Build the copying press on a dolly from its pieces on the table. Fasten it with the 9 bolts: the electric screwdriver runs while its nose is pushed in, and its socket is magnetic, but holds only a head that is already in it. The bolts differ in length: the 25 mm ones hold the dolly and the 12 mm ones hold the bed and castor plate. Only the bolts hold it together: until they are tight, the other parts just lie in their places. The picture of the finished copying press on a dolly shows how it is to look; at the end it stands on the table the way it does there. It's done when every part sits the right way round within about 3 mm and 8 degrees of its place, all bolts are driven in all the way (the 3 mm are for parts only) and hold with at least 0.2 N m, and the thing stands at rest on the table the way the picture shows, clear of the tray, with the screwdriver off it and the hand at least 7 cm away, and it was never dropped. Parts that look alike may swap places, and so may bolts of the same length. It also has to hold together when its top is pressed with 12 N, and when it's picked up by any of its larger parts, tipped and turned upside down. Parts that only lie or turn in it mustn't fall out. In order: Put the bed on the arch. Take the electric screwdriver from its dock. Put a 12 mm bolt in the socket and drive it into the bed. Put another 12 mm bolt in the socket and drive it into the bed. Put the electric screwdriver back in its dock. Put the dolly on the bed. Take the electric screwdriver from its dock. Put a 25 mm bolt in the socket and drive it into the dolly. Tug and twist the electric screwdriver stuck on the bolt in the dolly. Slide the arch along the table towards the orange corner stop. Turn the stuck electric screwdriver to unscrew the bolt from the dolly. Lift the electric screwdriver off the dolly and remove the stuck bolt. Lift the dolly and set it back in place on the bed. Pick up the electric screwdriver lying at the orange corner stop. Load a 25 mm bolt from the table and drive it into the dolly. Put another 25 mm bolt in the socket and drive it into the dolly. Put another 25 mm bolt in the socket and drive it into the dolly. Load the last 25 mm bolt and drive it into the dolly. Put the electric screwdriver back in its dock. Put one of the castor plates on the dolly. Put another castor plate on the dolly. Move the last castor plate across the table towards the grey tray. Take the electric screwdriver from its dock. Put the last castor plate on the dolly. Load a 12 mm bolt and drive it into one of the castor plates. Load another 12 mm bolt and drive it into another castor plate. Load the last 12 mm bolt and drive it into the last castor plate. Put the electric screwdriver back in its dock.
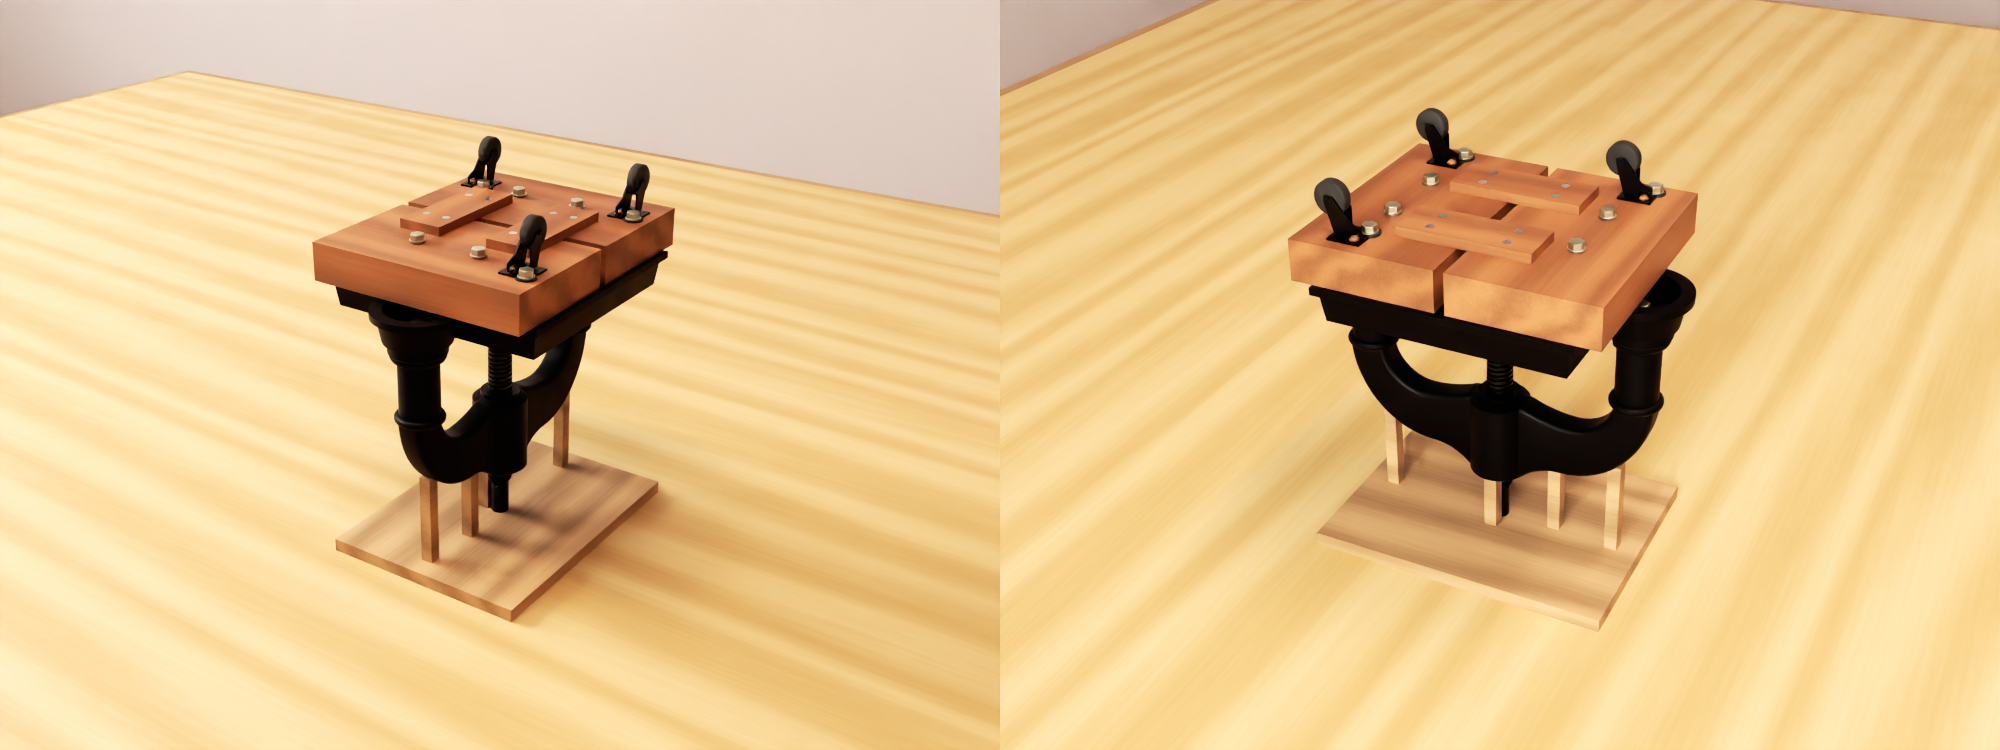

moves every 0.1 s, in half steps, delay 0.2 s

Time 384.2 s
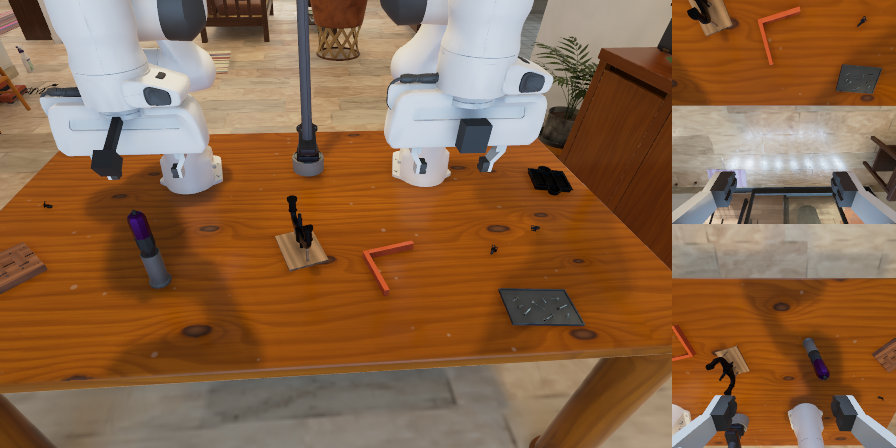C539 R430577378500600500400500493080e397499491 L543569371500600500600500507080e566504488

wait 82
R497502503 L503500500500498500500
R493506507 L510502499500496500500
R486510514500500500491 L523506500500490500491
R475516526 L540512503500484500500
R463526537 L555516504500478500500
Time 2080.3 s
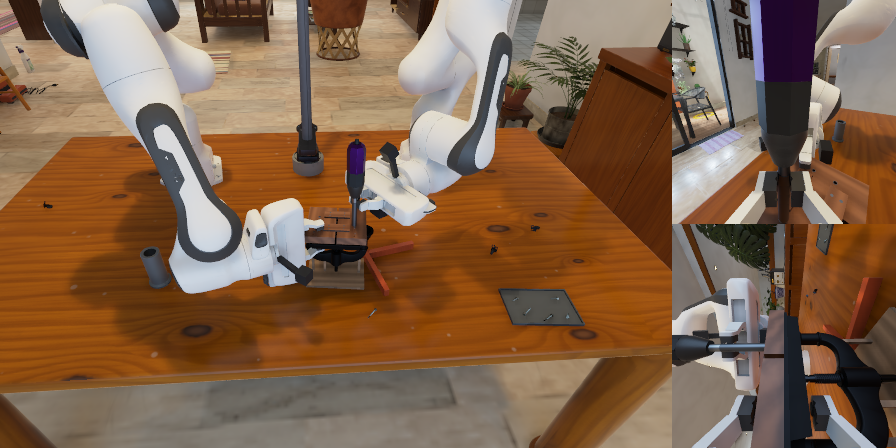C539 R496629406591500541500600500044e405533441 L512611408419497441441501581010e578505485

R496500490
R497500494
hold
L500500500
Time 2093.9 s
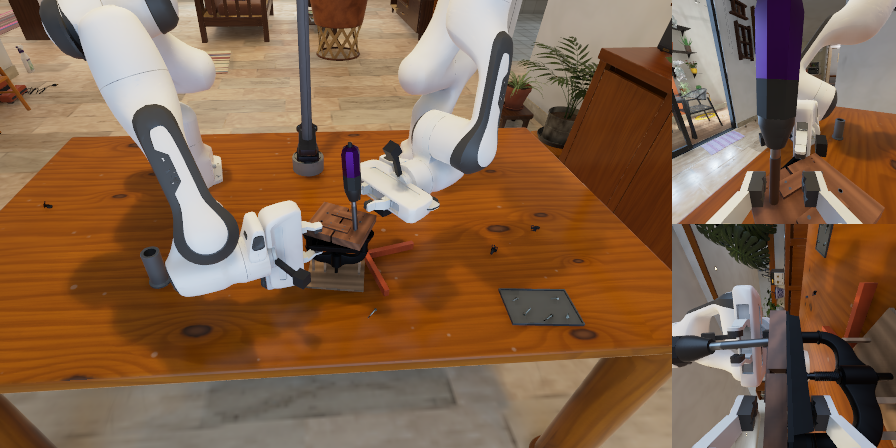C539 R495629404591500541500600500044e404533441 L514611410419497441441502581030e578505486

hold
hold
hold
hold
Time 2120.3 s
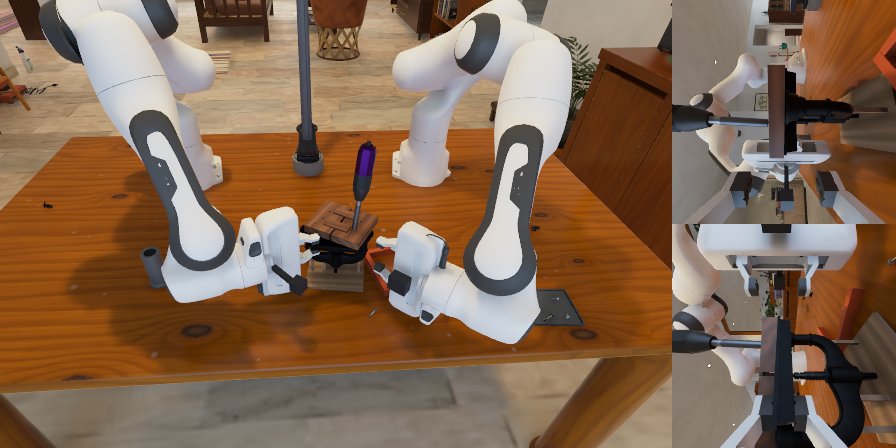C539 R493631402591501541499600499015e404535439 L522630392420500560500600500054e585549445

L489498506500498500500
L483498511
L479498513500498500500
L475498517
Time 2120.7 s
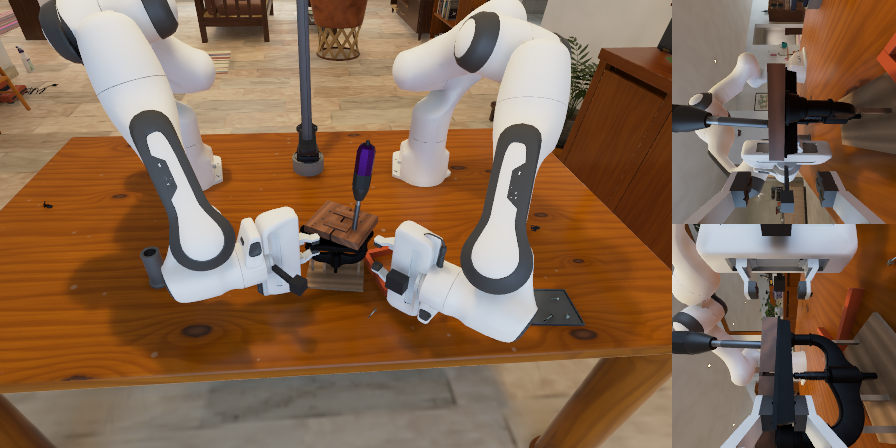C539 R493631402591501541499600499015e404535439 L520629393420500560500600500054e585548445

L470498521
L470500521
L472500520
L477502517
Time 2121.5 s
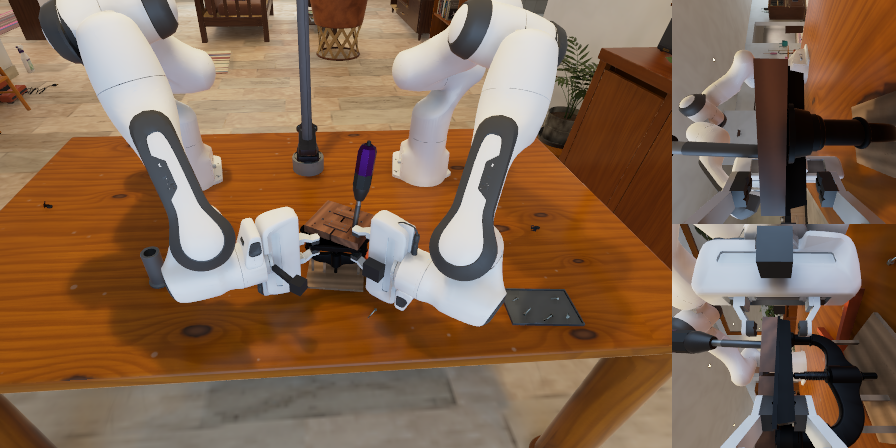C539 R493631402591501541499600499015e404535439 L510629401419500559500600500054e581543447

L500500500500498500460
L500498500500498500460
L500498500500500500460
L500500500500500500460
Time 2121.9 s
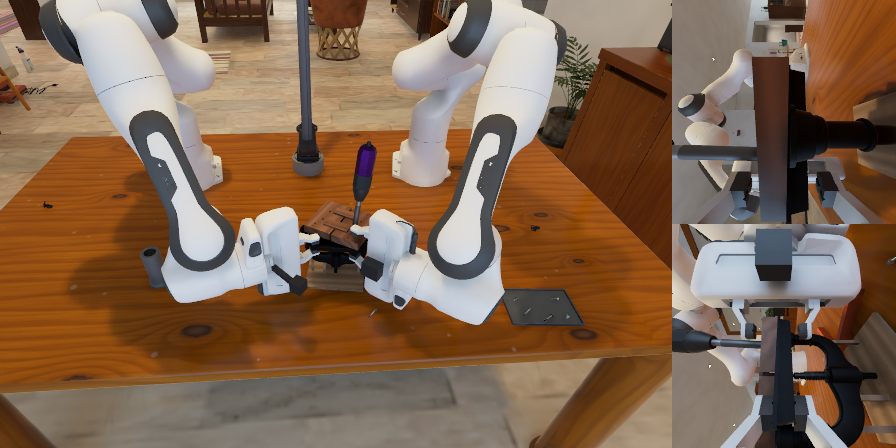C539 R493631402591501541499600499015e404535439 L510629401419500558500600500048e581543447

hold
hold
hold
hold
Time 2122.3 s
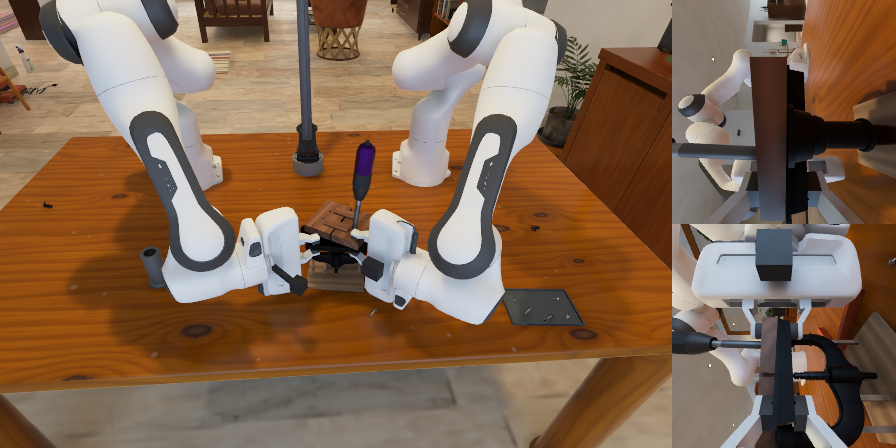C539 R493631402591501540500600499015e404535439 L510629401419500559500600499032e581543447

hold
hold
hold
hold
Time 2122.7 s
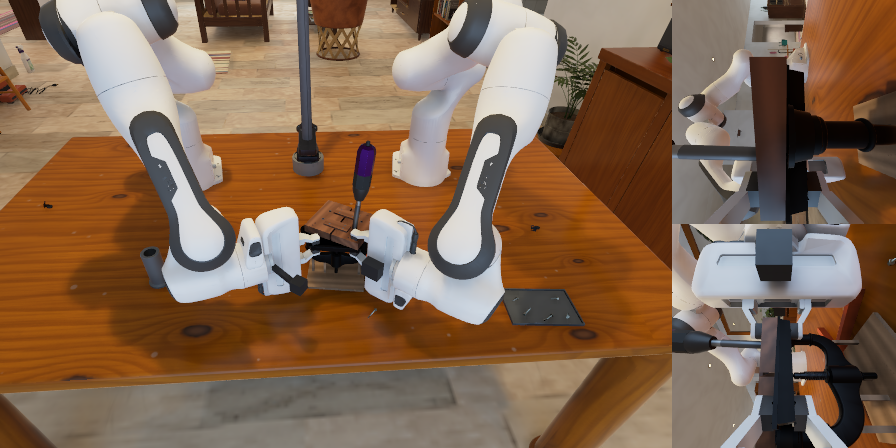C539 R493632402591501540500600499015e404535439 L510629401419500559500600499032e581543447

hold
hold
hold
hold
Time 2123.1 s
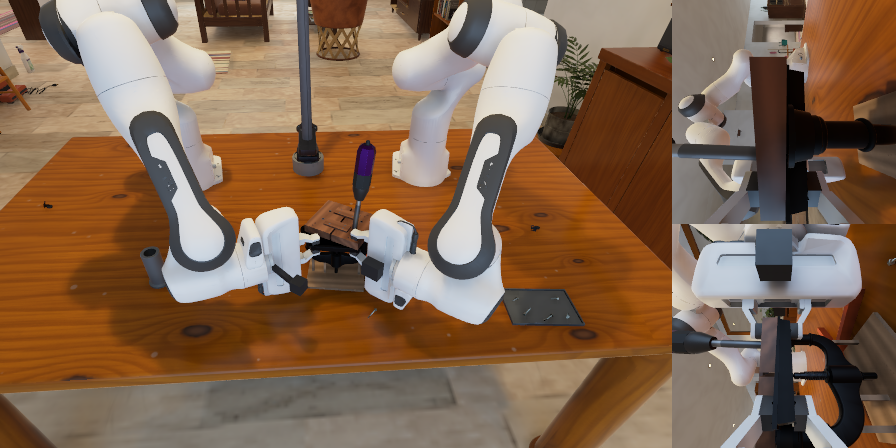C539 R493632402591501540500600499015e404535439 L510629401419500559500600499032e581543447

hold
hold
hold
hold
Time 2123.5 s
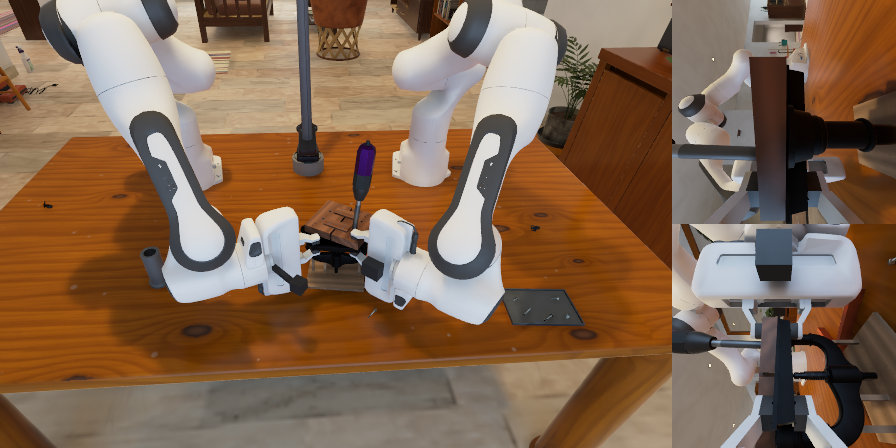C539 R493632402591501540500600499015e404535439 L510629401419500559500600499032e581543447

hold
hold
hold
hold
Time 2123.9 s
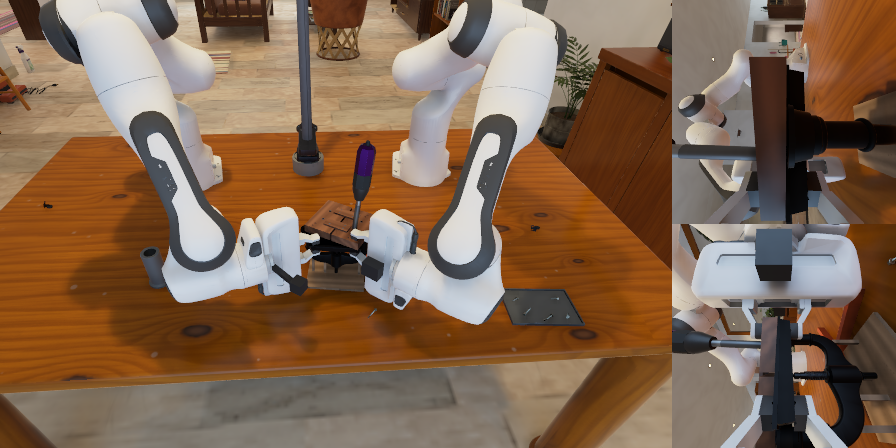C539 R493632402591501540500600499015e404535439 L510629401419500559500600499032e581543447

hold
hold
hold
hold
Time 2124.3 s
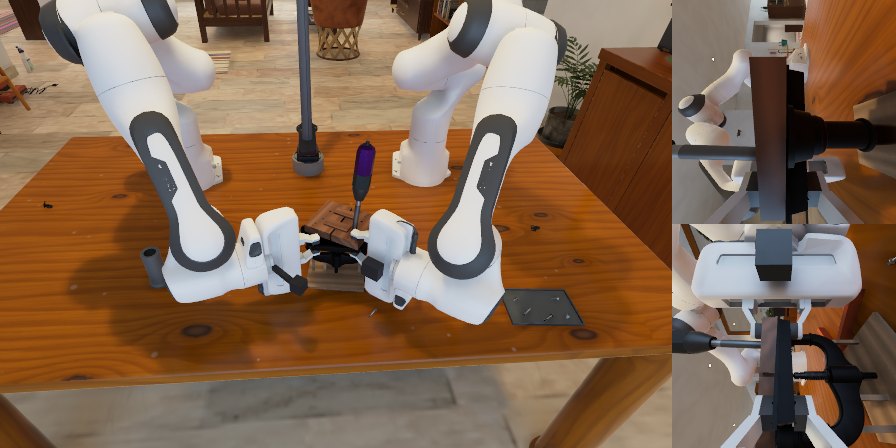C539 R493632402591500540500600499015e404535439 L510629401419500559500600499032e581543447

hold
hold
hold
hold
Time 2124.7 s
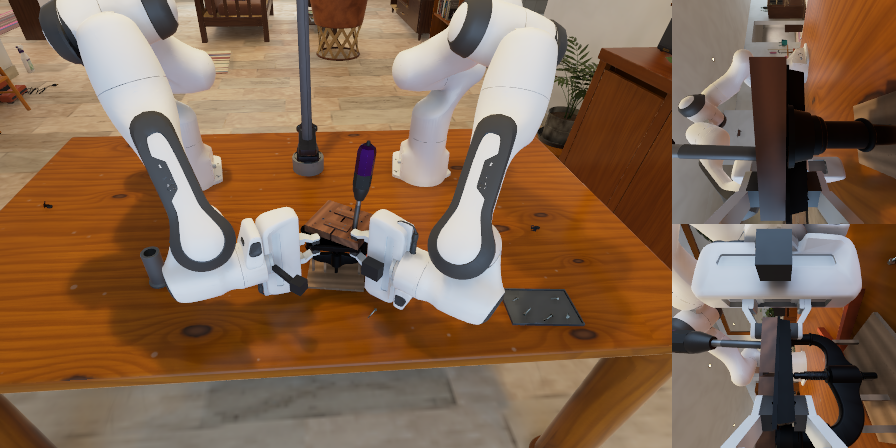C539 R493632402591501540500600499015e404535439 L510629401419500559500600499032e581543447

hold
hold
hold
hold
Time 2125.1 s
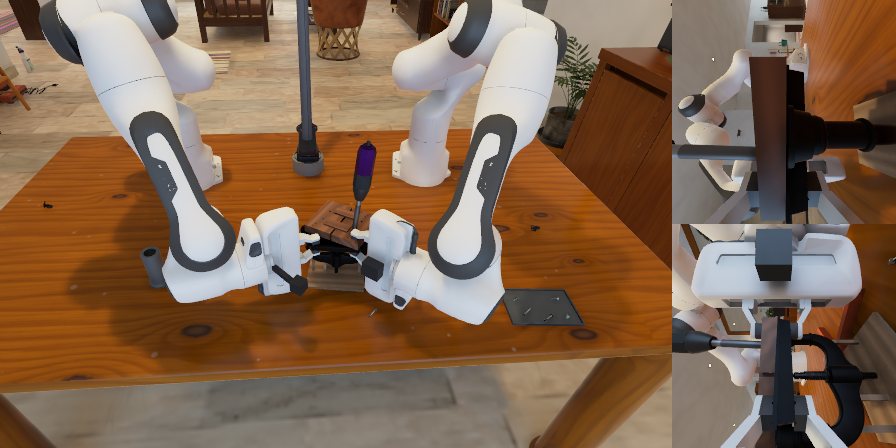C539 R493632402591500540500600499015e404535439 L510629401419500559500600499032e581543447

hold
hold
hold
hold
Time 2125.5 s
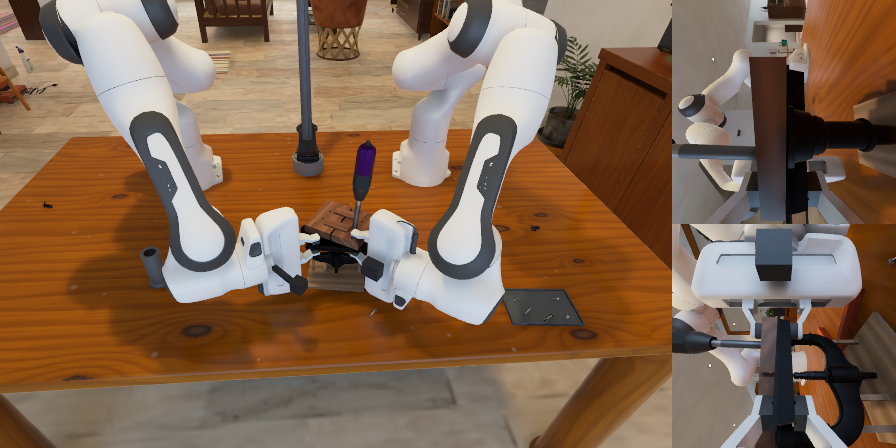C539 R493632402591500540500600499015e404535439 L510629401419500559500600499032e581543447

hold
hold
hold
hold
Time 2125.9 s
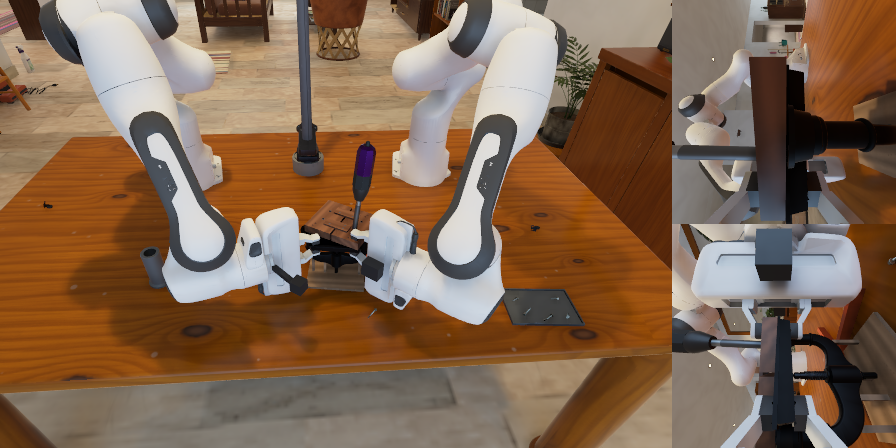C539 R493632402591501540500600499015e404535439 L510629401419500559500600499032e581543447

hold
hold
hold
hold
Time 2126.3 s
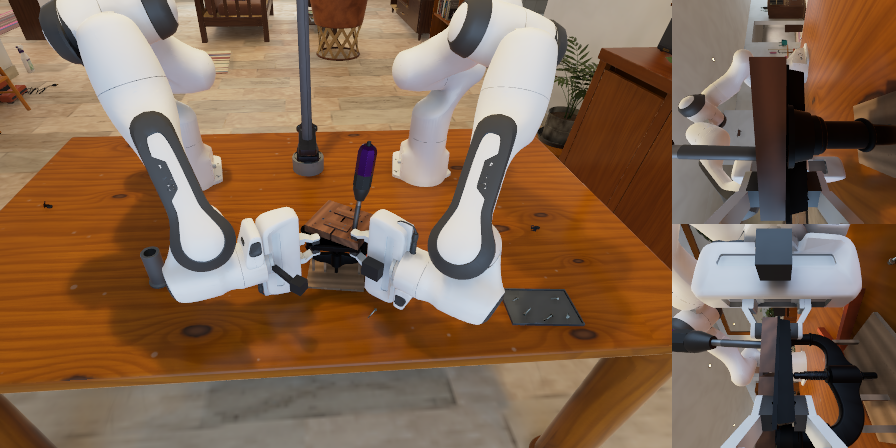C539 R493632402591501540500600499015e404535439 L510629401419500559500600499032e581543447

hold
hold
hold
hold
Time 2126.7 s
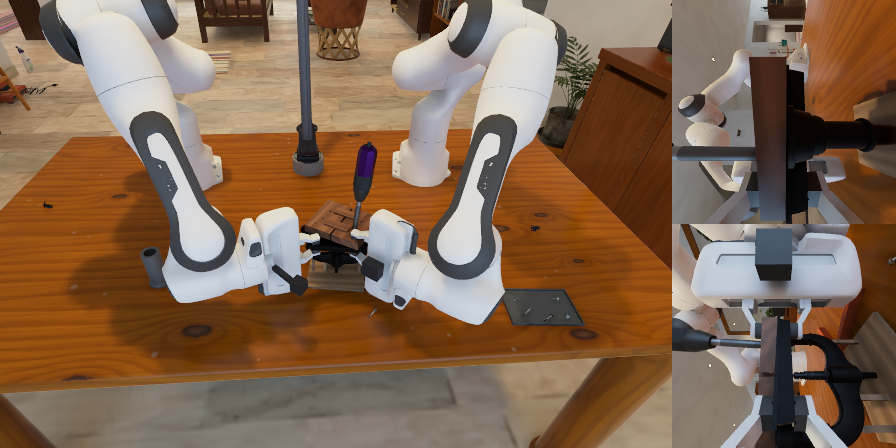C539 R493632402591500540500600499015e404535439 L510629401419500559500600499032e581543447

hold
hold
hold
hold
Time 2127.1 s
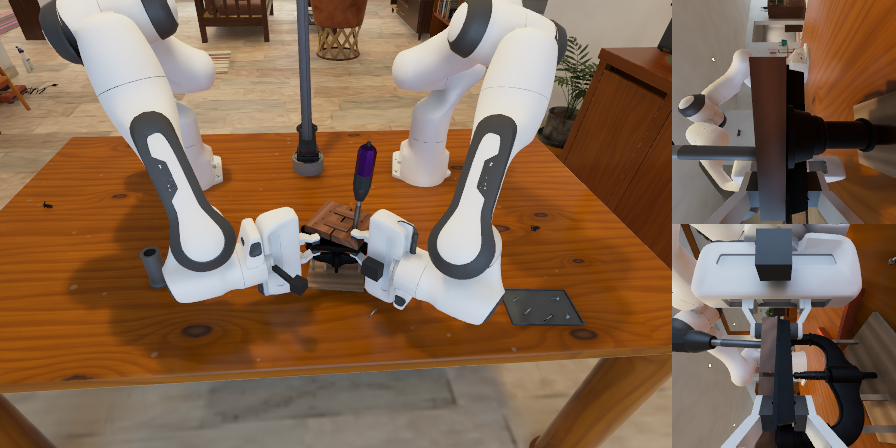C539 R493632402591500540500600499015e404535439 L510629401419500559500600499032e581543447

hold
hold
hold
hold
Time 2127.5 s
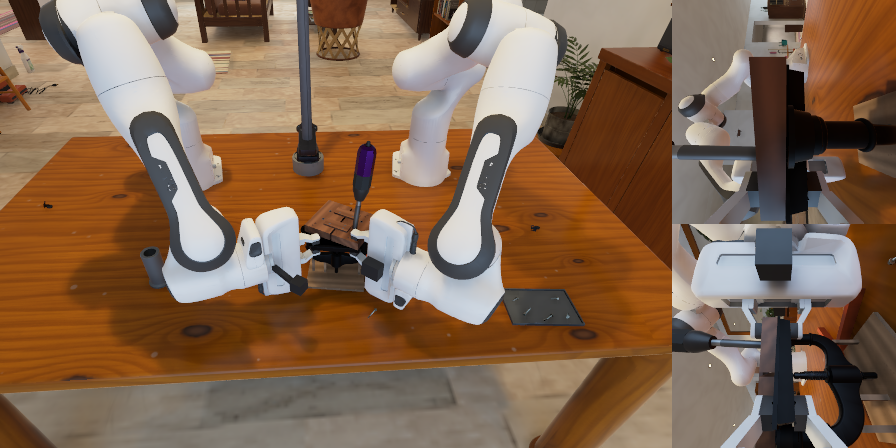C539 R493632402591500540500600499015e404535439 L510629401419500559500600499032e581543447

hold
hold
hold
hold
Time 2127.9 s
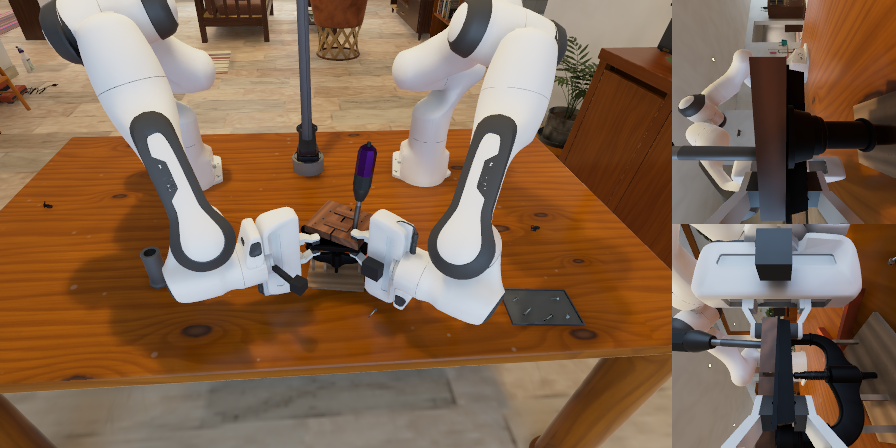C539 R493632402591500540500600499015e404535439 L510629401419500559500600499032e581543447

hold
hold
hold
hold
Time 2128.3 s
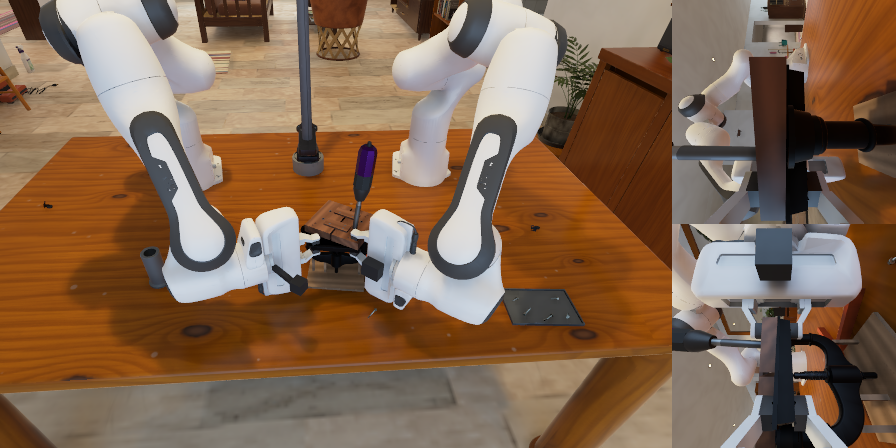C539 R493632402591500540500600499015e404535439 L510629401419500559500600499032e581543447

hold
hold
R501500501
R501500501501500499521
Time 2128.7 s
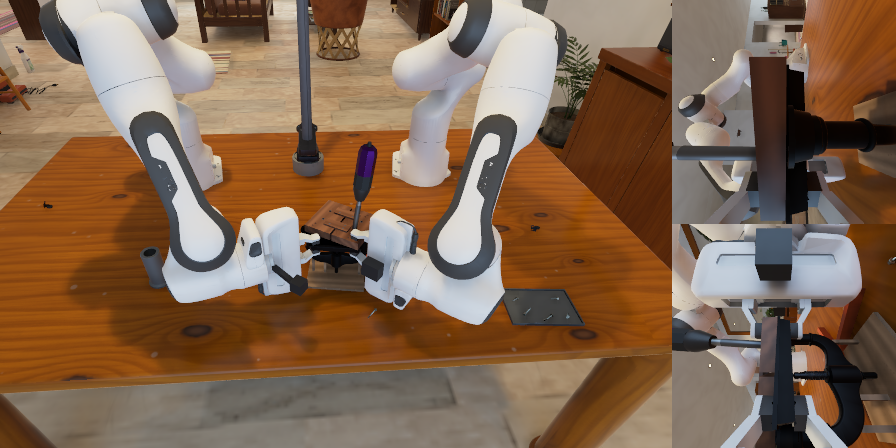C539 R493632402591500540500600500015e404535439 L510629401419500559500600499032e581543447

hold
hold
R500502500500500500500 L499496501500500500500
R496502499 L499496501
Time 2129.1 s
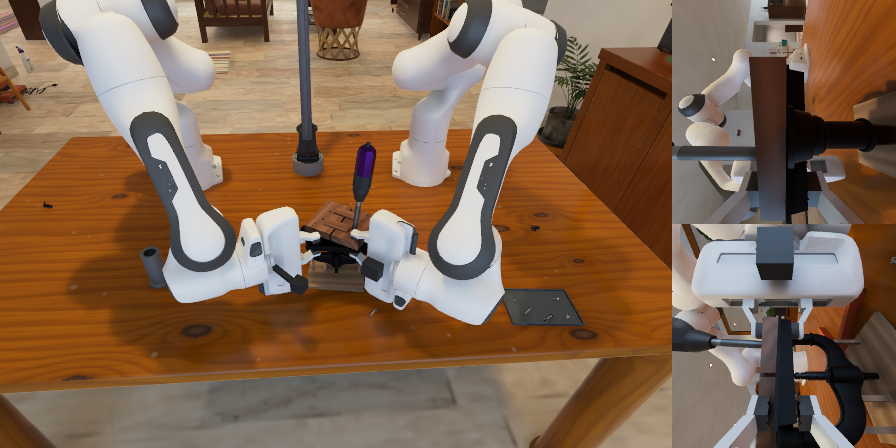C539 R494631402591500541500600500029e404536439 L510630401419500559500600500032e581543447

hold
hold
R496500496
R491500494
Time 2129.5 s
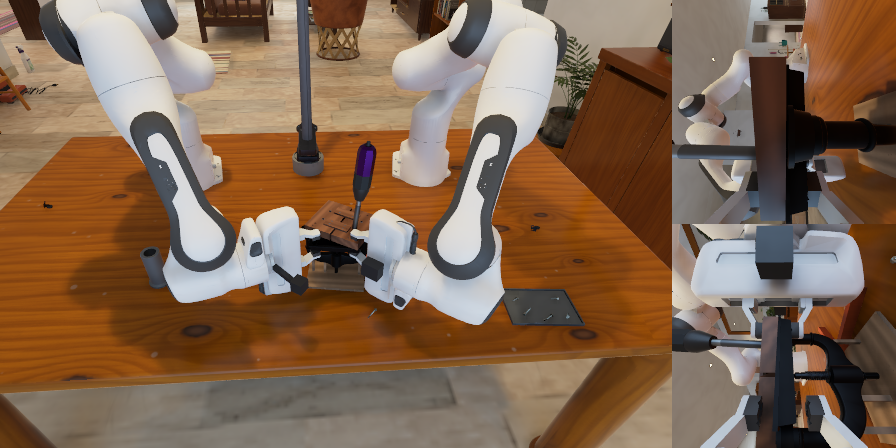C539 R494631402591500541500600500036e404535439 L510630401419500559500600500032e581543447

R486500492
R480502492
R473502487
R466500486
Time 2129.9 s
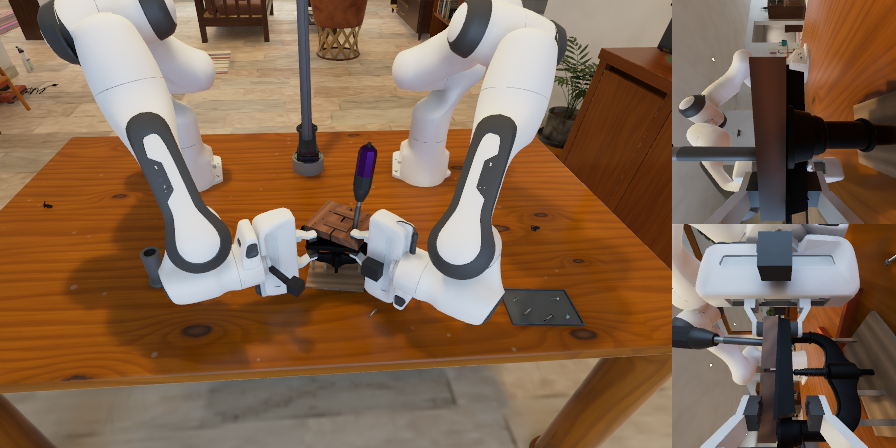C539 R491631401591500541500600500036e403536439 L510629401419500559500600499032e581543447

R465492485499500504500
R466484483497500509464
R473472485494500514500
R477464489493500521500
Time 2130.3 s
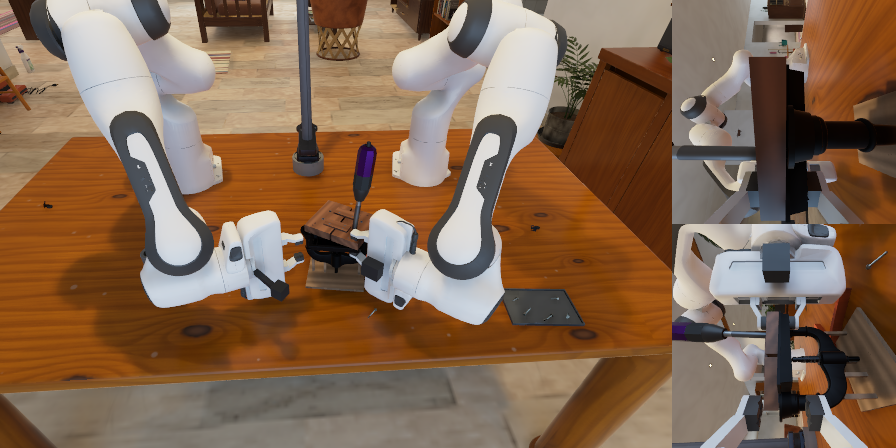C539 R484630397591503540497600499035e400533440 L510629401419500559500600499032e581543447

R489450492490500527500
R496442493489500531500
R503436494490500533500
R506436497489500534500
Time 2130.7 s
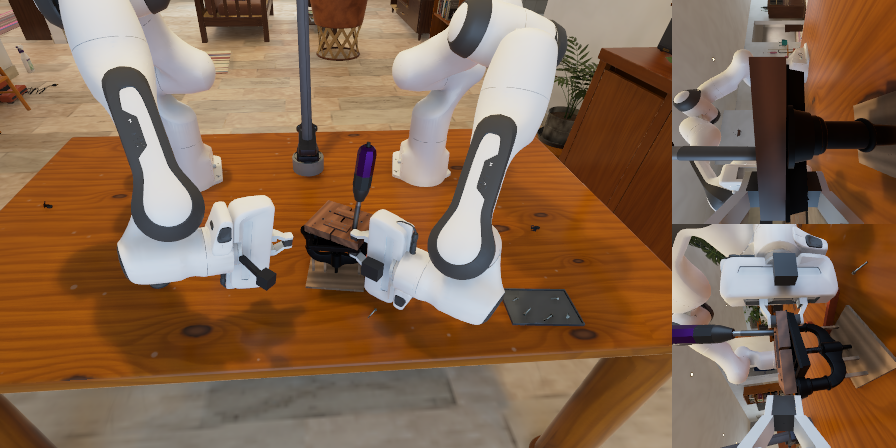C539 R480622395590520539481598494000e400525447 L510629401419500559500600500032e581543447

R508434500489500534500
R511434503489500534500
R514436503487502533500
R518436504487502533500
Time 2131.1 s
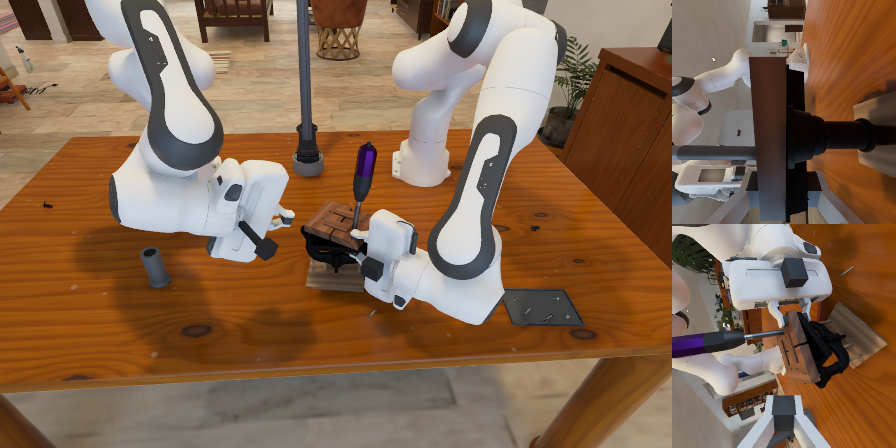C539 R481608395582544537457590487000e403512461 L510629401419500559500600499032e581543447

R520436506487502533500
R523436506487502533500
R524438504487502533500
R525438506487502533500
